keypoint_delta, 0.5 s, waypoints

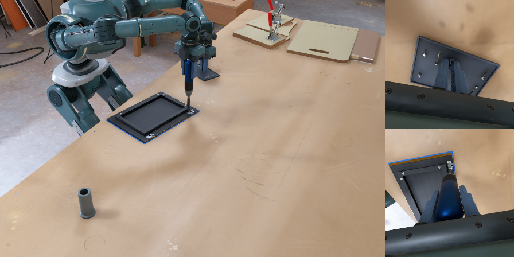R 1 799 1507, -1 100 -1, 78 0 -62, 35. L 73 975 1893, 0 100 0, 69 0 -73, 7. Base. Camera 991, 1 58 82, 100 -2 0

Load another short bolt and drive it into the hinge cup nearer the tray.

R499508500527499478473499522 L500502500494499504504499494 B500500500
